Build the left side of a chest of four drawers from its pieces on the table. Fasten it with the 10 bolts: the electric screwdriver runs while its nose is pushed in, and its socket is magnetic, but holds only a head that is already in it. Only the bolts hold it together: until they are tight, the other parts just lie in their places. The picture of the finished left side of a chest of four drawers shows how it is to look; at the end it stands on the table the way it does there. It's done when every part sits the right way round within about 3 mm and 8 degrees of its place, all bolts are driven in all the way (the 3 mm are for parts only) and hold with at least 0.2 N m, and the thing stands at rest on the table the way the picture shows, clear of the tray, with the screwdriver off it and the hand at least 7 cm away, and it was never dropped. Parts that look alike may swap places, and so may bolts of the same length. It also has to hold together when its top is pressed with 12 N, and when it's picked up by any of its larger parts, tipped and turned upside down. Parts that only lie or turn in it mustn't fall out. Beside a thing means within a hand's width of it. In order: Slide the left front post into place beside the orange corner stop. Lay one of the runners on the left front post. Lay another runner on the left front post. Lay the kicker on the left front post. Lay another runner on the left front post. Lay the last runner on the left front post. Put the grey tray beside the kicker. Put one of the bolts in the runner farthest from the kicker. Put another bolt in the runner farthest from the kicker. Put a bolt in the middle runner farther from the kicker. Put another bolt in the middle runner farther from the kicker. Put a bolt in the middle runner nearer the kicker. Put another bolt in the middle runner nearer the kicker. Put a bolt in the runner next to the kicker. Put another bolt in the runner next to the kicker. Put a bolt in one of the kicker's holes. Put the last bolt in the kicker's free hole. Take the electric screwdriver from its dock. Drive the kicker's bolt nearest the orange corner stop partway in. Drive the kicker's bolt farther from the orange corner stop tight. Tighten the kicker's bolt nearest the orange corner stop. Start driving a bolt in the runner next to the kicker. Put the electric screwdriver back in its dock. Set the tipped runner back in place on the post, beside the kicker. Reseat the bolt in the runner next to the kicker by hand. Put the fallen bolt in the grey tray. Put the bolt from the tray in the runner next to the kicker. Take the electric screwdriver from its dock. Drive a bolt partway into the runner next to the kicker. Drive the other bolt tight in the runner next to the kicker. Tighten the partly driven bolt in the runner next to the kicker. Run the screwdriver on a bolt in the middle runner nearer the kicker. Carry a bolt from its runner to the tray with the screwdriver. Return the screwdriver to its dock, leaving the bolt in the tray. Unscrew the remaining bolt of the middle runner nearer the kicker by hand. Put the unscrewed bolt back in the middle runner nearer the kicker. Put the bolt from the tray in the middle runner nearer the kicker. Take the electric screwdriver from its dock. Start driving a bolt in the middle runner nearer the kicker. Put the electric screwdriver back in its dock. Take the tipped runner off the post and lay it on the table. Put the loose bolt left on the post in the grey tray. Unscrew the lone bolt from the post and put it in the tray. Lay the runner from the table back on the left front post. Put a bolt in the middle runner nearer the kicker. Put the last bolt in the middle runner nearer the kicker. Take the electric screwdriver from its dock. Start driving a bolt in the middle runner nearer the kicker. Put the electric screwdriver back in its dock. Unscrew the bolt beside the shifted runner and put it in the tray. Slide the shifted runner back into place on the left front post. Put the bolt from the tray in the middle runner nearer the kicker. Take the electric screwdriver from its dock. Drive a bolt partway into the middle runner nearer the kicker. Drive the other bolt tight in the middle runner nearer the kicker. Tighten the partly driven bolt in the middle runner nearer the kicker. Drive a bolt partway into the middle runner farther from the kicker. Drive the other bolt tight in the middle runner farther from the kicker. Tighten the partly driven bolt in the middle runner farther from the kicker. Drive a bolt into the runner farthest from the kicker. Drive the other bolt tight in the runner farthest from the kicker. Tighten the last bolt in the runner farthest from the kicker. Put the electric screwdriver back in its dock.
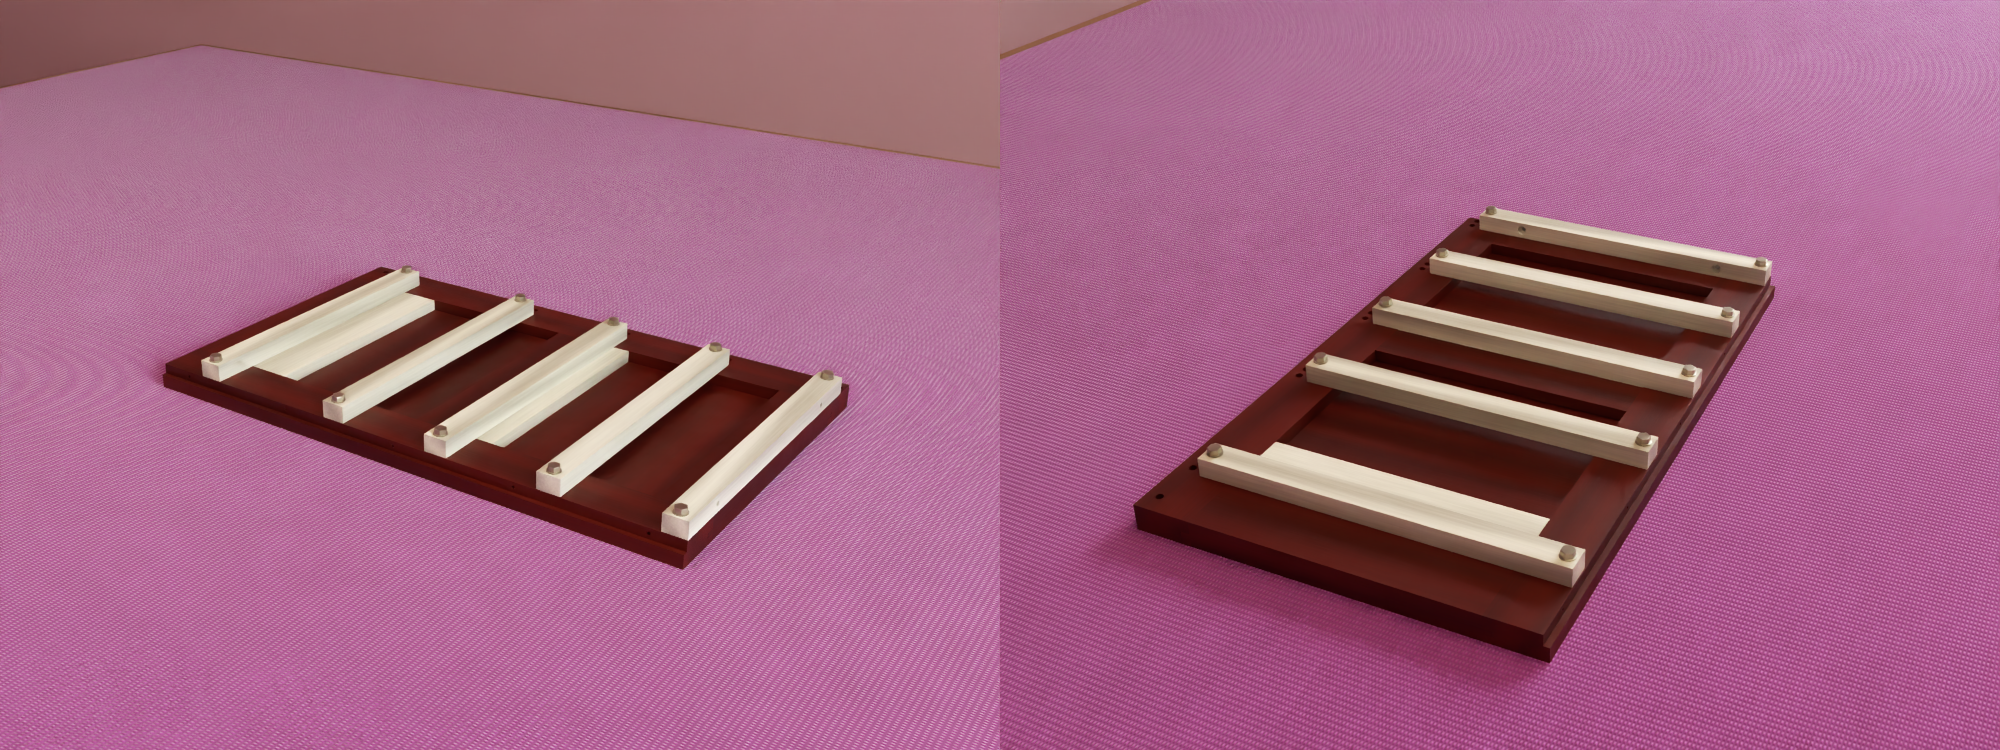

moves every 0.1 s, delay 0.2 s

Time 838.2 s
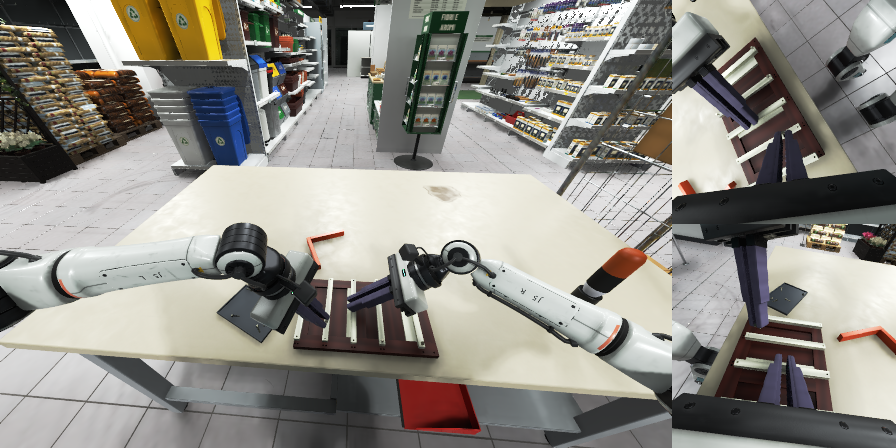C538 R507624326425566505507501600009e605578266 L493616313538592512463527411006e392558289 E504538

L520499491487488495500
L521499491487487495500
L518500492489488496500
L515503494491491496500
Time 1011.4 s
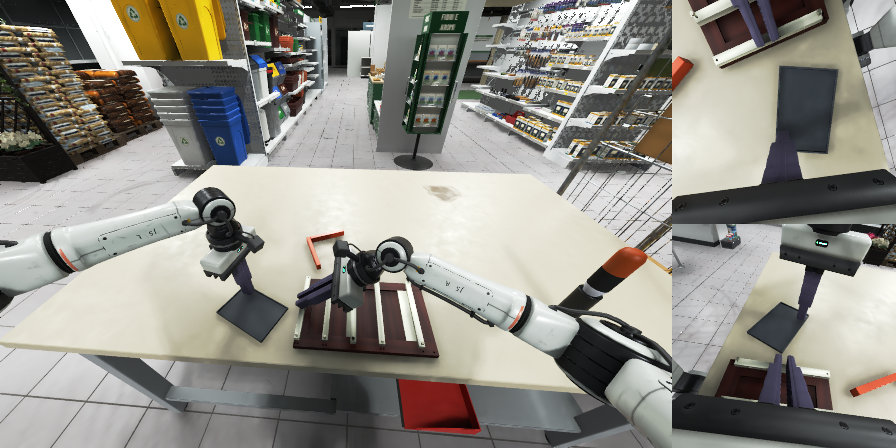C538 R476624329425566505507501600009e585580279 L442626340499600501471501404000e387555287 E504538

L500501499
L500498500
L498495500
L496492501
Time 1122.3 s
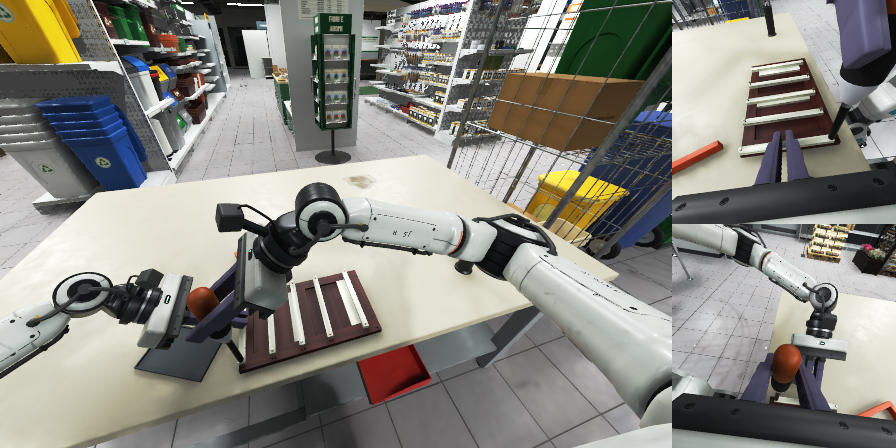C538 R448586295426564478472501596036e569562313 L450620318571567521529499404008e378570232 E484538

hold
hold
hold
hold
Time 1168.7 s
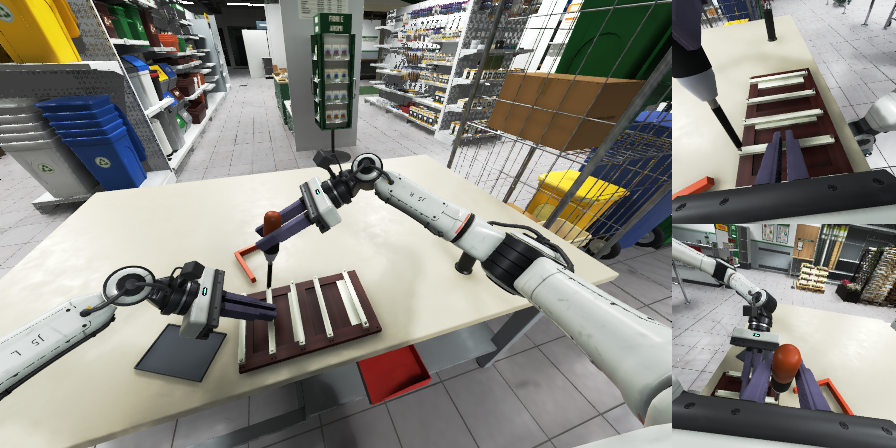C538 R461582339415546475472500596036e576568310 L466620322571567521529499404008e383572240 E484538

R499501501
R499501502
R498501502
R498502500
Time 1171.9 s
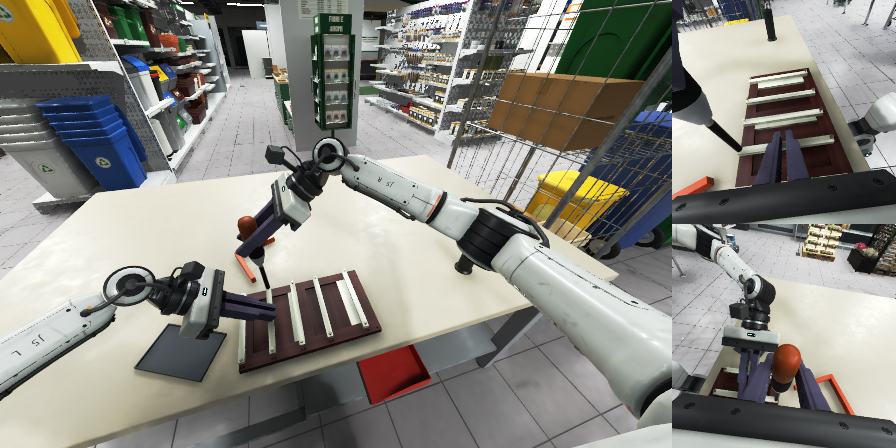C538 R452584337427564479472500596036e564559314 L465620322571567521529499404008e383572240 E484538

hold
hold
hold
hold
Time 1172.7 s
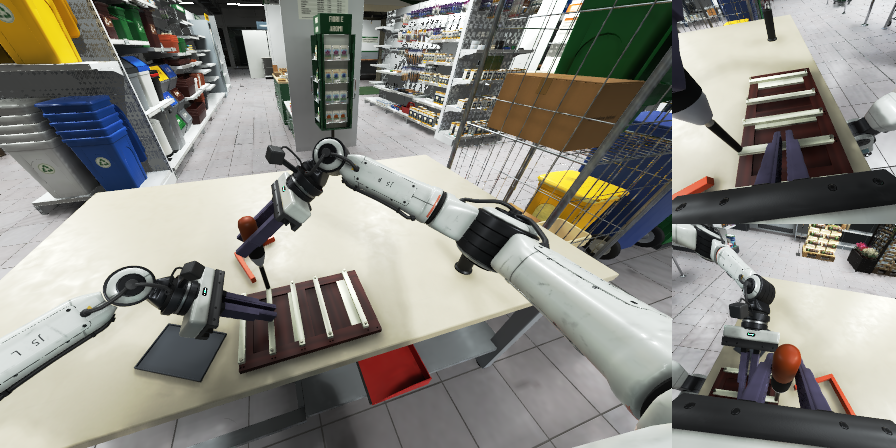C538 R452585337427564479472500596036e564559314 L465620322571567521529499404008e383572240 E484538

hold
hold
hold
hold
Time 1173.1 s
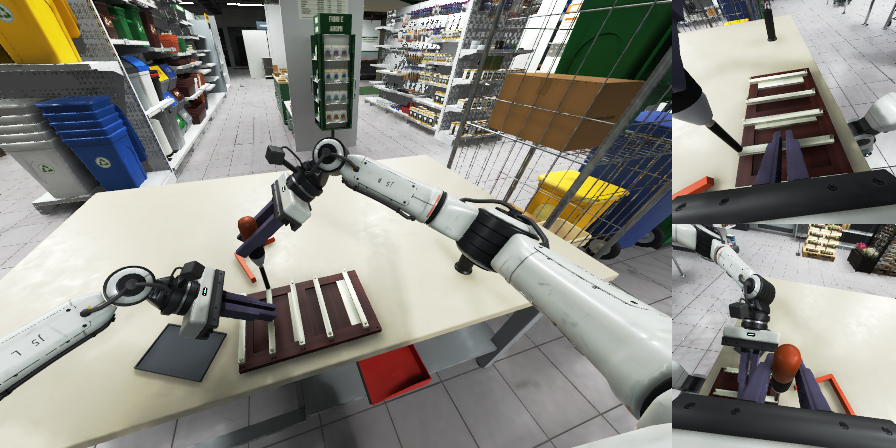C538 R452585337427564479472500596036e564559314 L465620322571567521529499404008e383572240 E484538

hold
R500503500
R500502500
hold
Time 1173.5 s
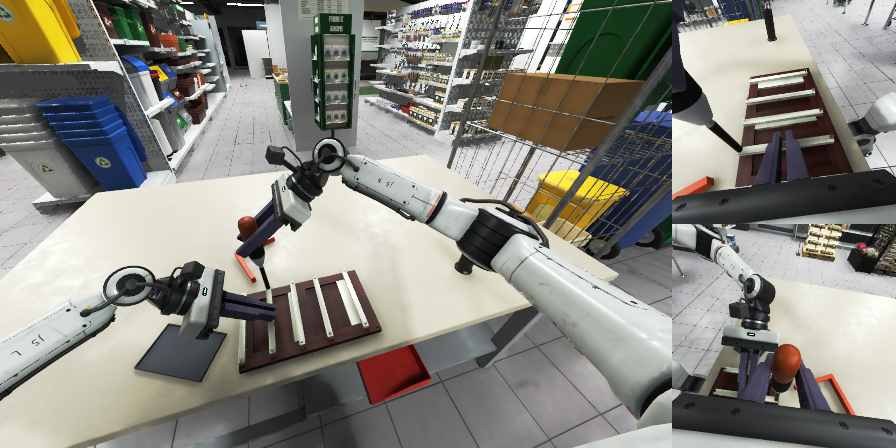C538 R452585337427564479472500596036e564559314 L465620322571567521529499404008e383572240 E484538

R500502501
hold
hold
hold
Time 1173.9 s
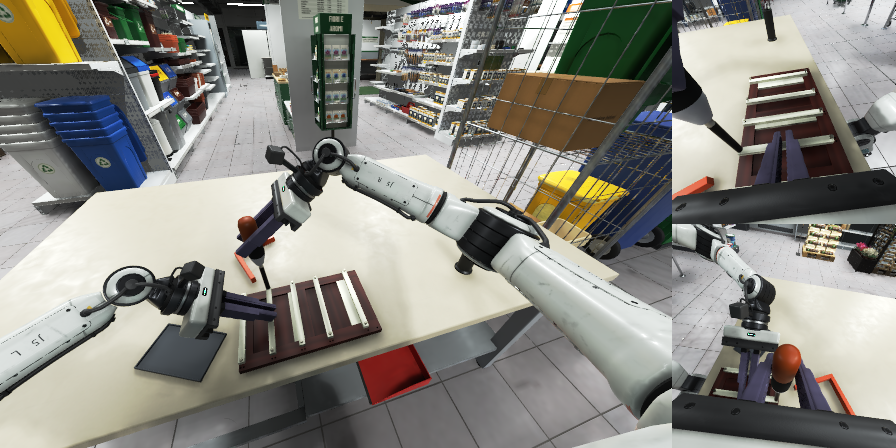C538 R452584337427564479472500596036e564559314 L465620322571567521529499404008e383572240 E484538

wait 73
R500502500
R500501500
R500499500
R500497500
R500495500
R500492500
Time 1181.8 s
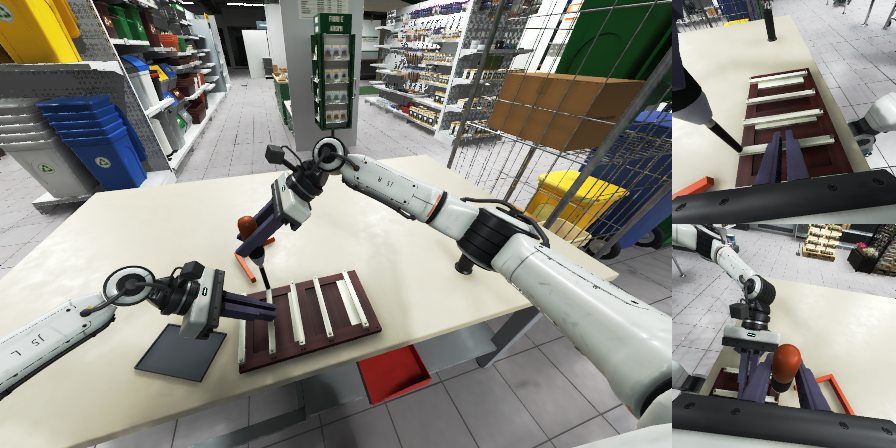C538 R452584337427564479472500596036e564559314 L466620322571567521529499404008e383572240 E484538

R500489500
R504488498
R509487494499500502500
R523490486499500504500
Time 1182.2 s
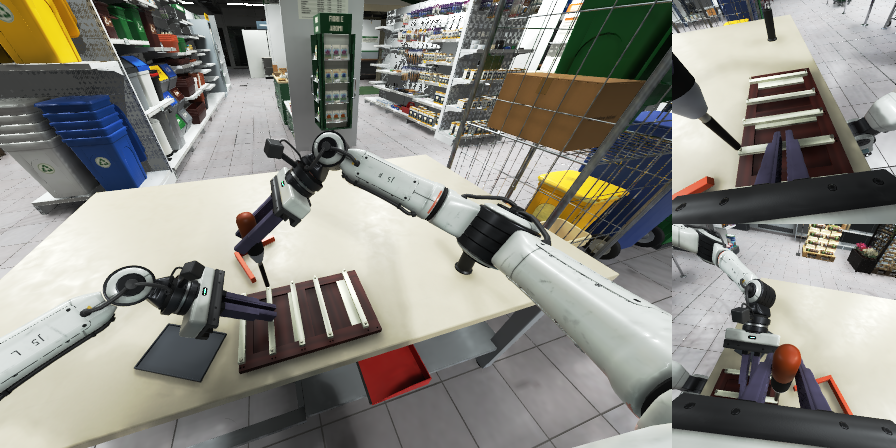C538 R452581337427565479472500596036e564557315 L465620322571567521529499404008e383572240 E484538

R536495477498500506500
R542497473498500507500
R540497470498499506500
R526497462497499506500
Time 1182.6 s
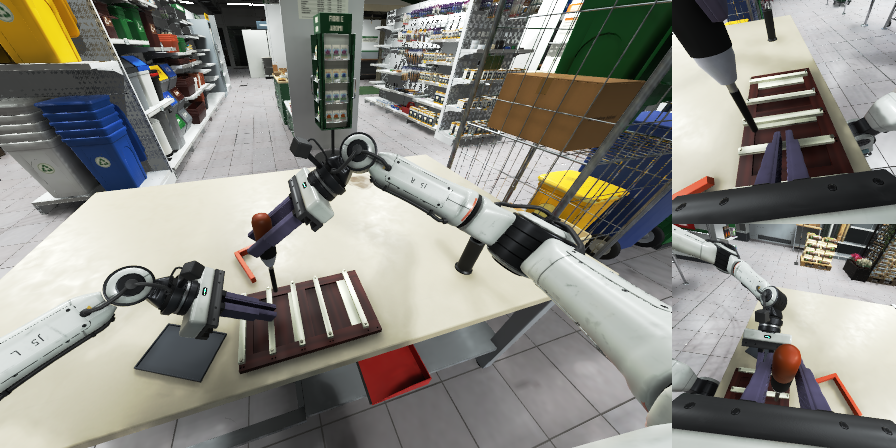C538 R464578329422559478473500596036e576560312 L466620322571567521529499404008e383572240 E484538

R511498454497499507500
R501500451498499507500
R499500455498499506500e517506487
R499504470498499504500
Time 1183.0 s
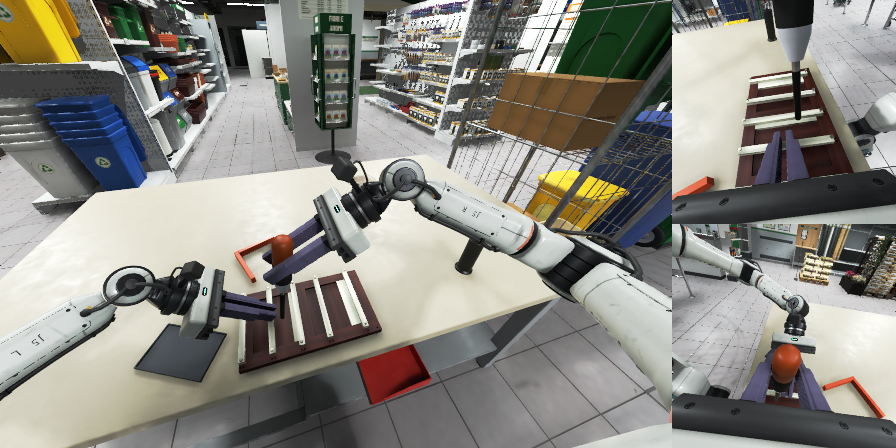C538 R473577312417550477473500596036e594566304 L465620322571567521529499404008e383572240 E484538

R500508486
R501508496
R500504499
R500502500
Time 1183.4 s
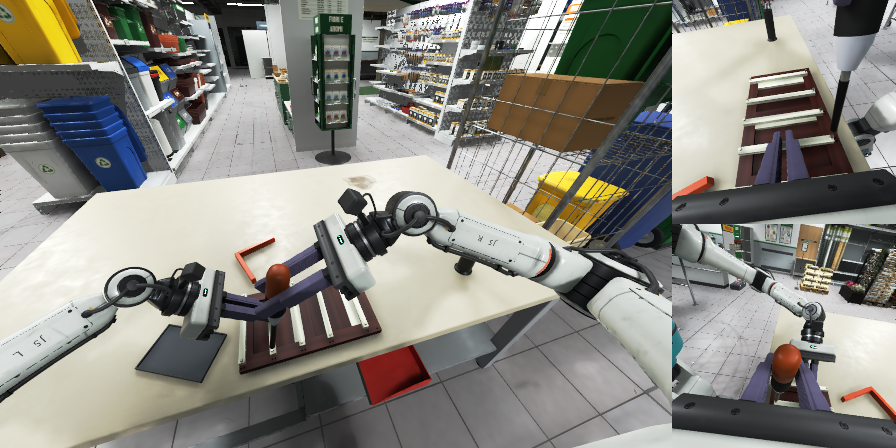C538 R472580301415546475472500596036e599569300 L465620322571567521529499404008e383573240 E484538

R500502501
hold
hold
hold
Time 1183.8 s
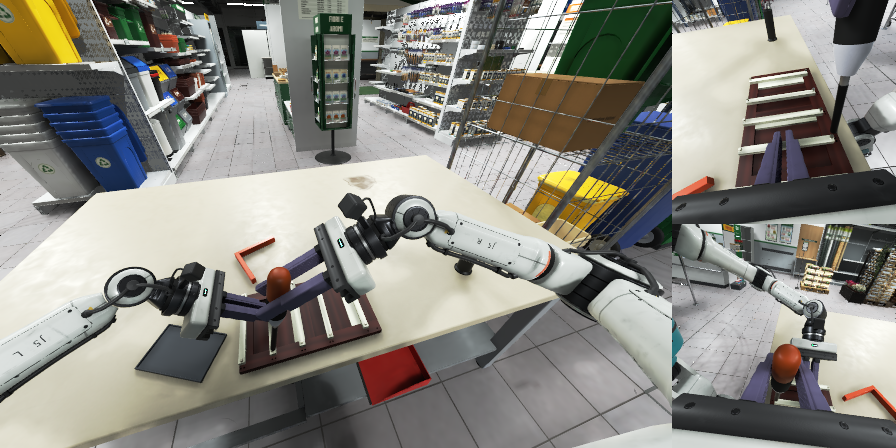C538 R472581301415546475472500596036e600570299 L465620322571567521529499404008e383573240 E484538

hold
hold
hold
hold
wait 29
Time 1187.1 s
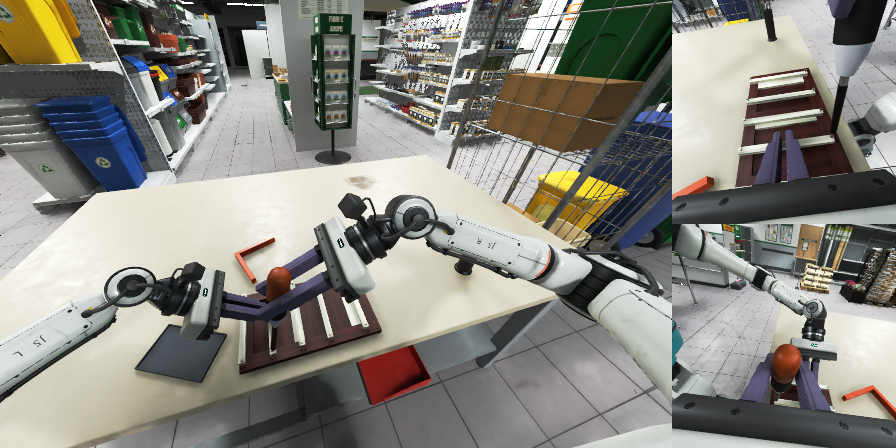C538 R472581301415546475472500596036e600570299 L465620322571567521529499404008e383573240 E484538

hold
hold
hold
hold
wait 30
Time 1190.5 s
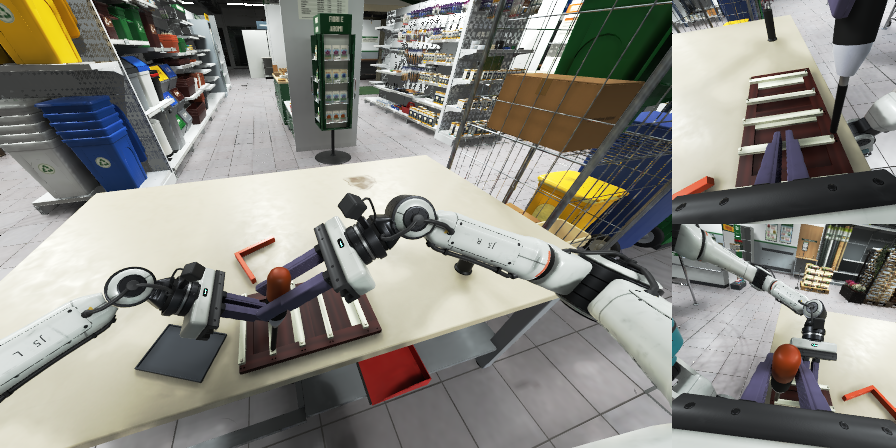C538 R472581301415546475472500596036e600570299 L465620322571567521529499404008e383573240 E484538

hold
hold
hold
hold
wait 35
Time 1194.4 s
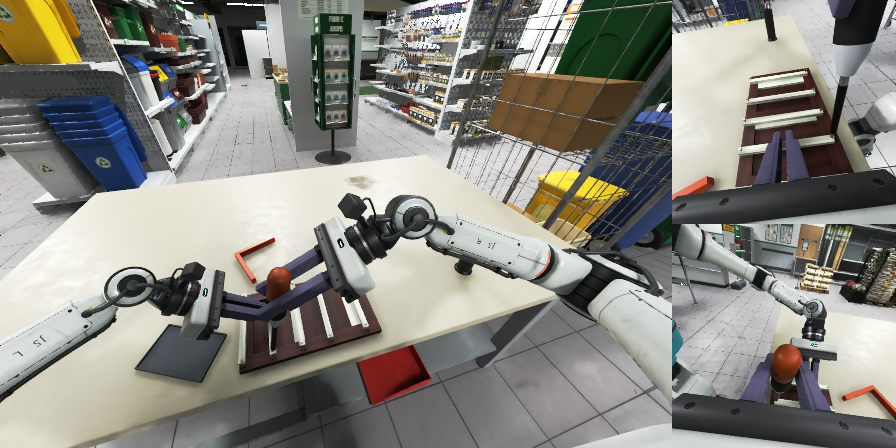C538 R472581301415546475472500596036e600570299 L465620322571567521529499404008e383573240 E484538

hold
hold
hold
hold
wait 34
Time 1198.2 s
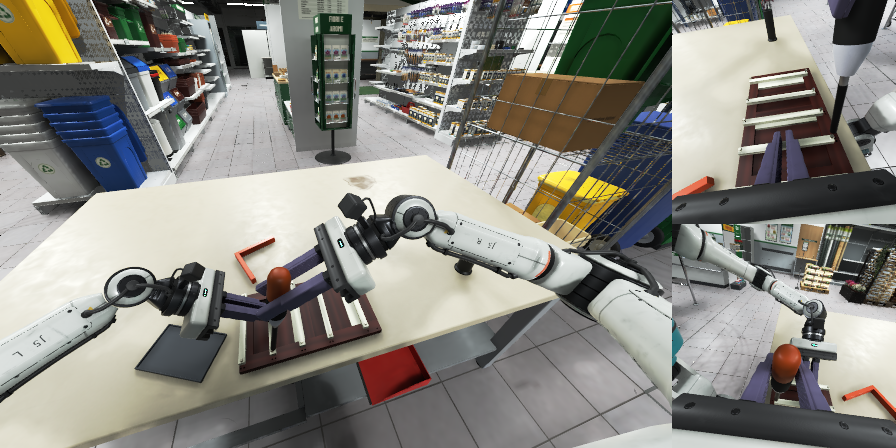C538 R472581301415546475472500596036e600570299 L465620322571567521529499404008e383573240 E484538

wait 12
R500500500
R500503500
R500505501499501500500
R500504502
R501503501
R501502500
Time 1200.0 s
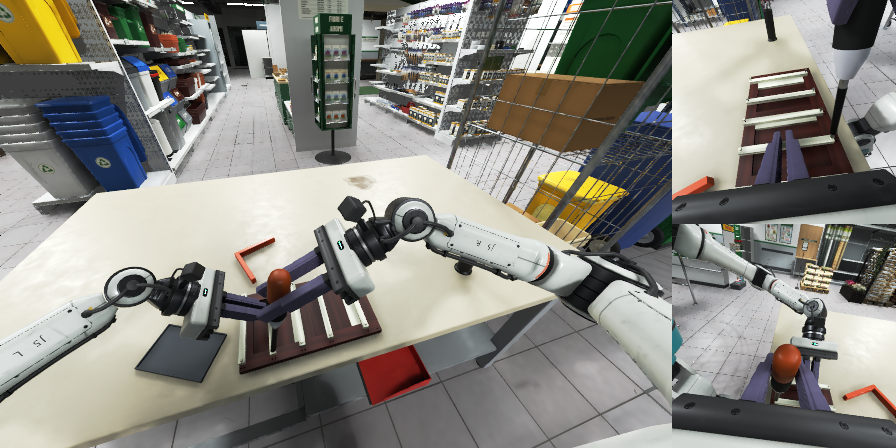C538 R472583301414546475473501596036e600570299 L465620322571567521529499404008e383573240 E484538

R500501500
R499502501
R498502502
hold
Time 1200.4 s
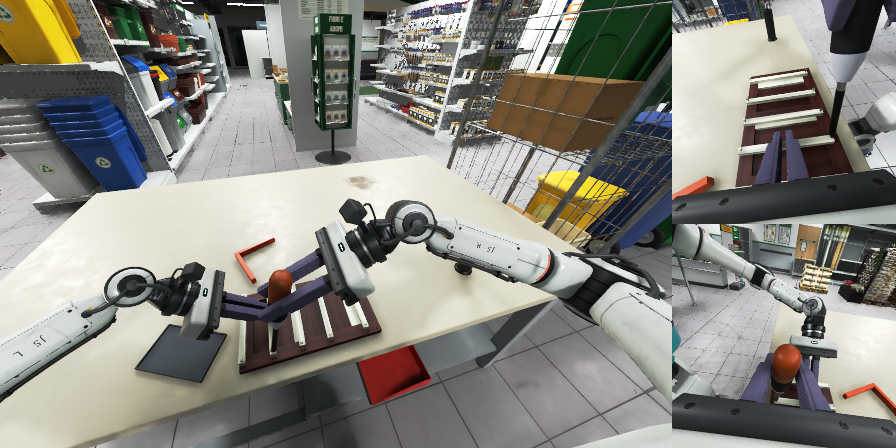C538 R472583301414545476473501596036e600571299 L465620322571567521529499404008e383573240 E484538

R499502499500500500500
R497502498
R495502498501500499500
R494501499500500498500
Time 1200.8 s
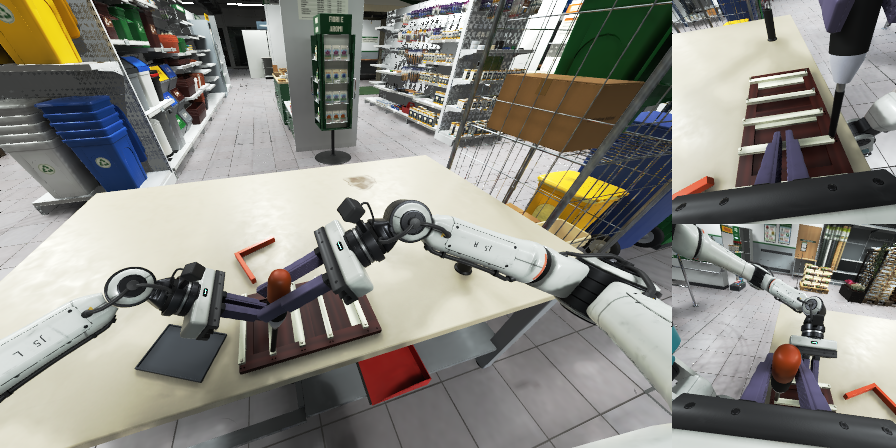C538 R472583301414545475473501596036e599571299 L465620322571567521529499404008e383573240 E484538

R494505500500500496500
R495506499500500495500
R495501499501501497500
R495501499501500496500
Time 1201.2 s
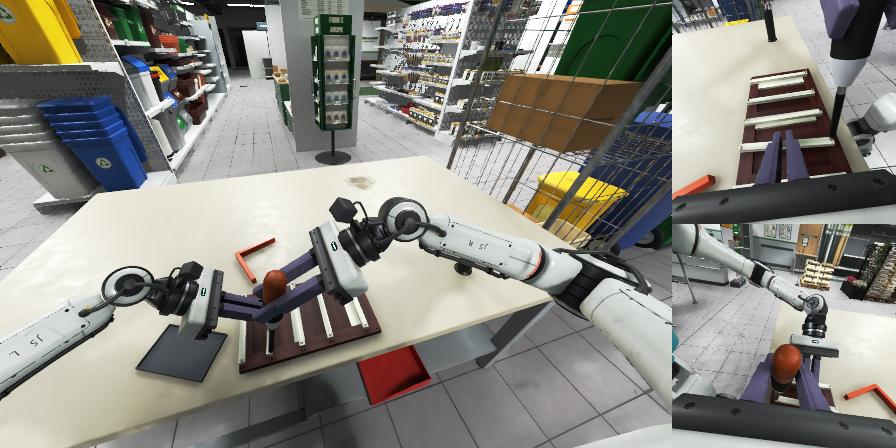C538 R470584301416548475472501596036e597570301 L465620322572567521529499404008e383573240 E484538

R495502499501500496500
R495502499501500496500
R495502499501500496500
R495502499501500495500
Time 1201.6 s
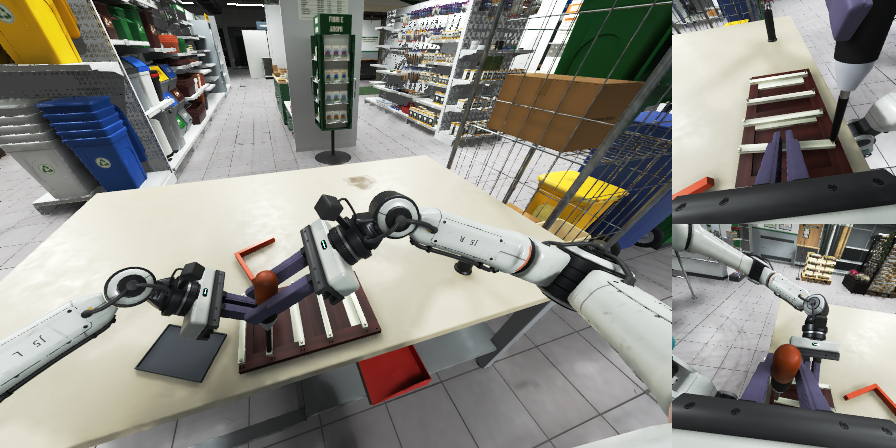C538 R467583300418552476473501596036e593568304 L465620322571567521529499404008e383573240 E484538

R495503499501500495500
R496503499501500495500
R496502499501500496500
R500500501500500501500 L501500501500500500500
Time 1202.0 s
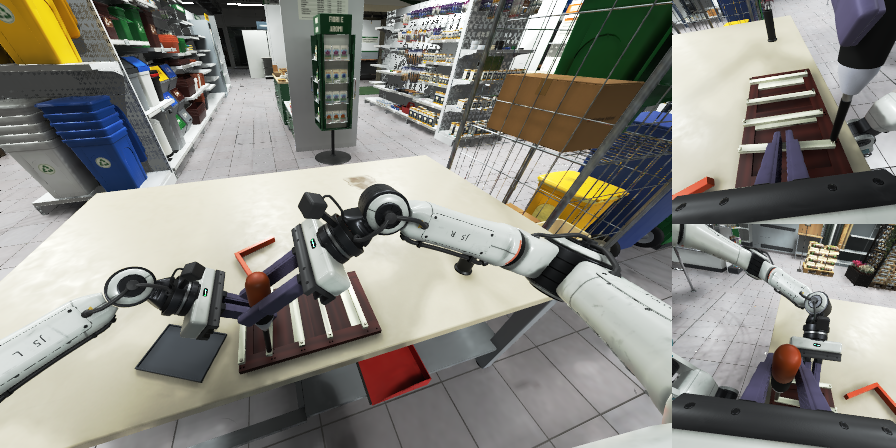C538 R465584300421557477473501596036e589566306 L466620322571567521529499404008e383573240 E484538

hold
hold
hold
hold
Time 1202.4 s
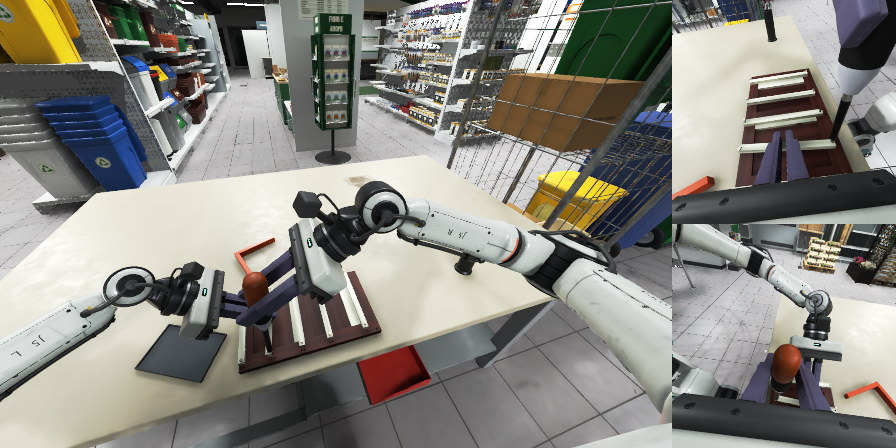C538 R465583299422558477473501596036e589566307 L465620322571567521529499404008e383573240 E484538

R501497500500500500500
hold
R500499500
hold
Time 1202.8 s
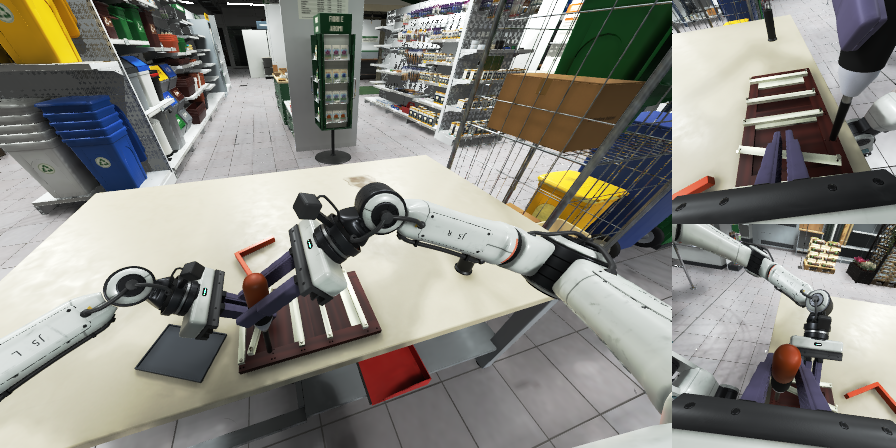C538 R465584299422558477473501596036e589566307 L465620322571567521529499404008e383573240 E484538

hold
hold
hold
hold
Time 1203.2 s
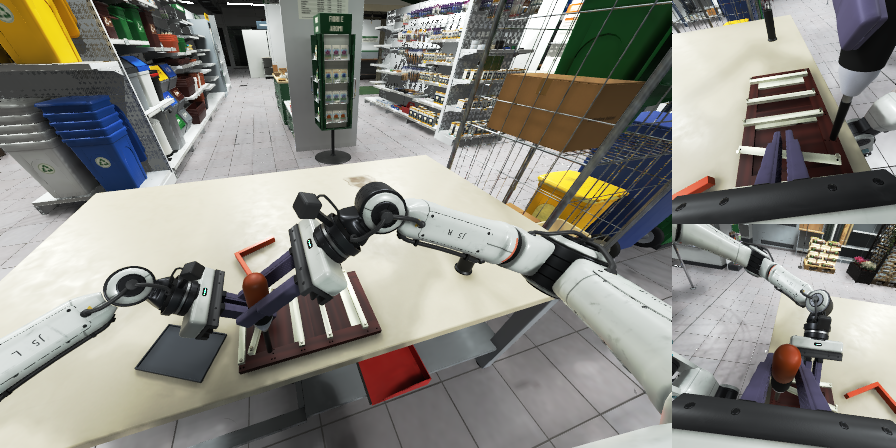C538 R465584299422558477473501596036e589566307 L465620322571567521529499404008e383573240 E484538

hold
hold
hold
hold
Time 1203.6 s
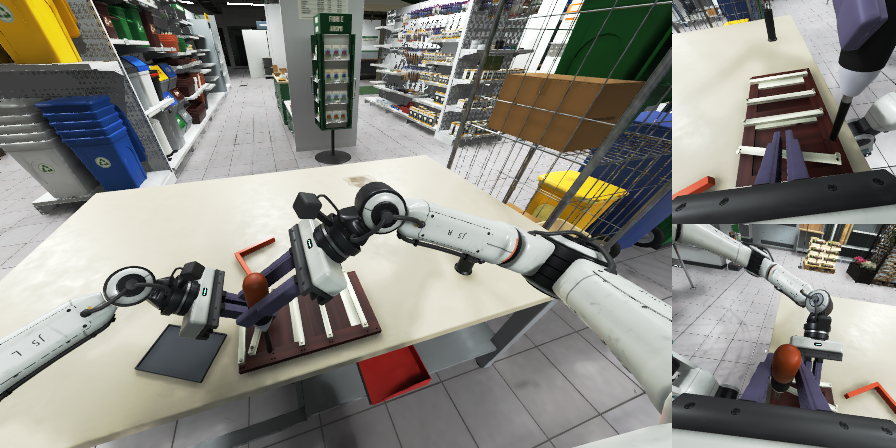C538 R465584299422558477473501596036e589566307 L465620322571567521529499404008e383573240 E484538

hold
hold
hold
hold
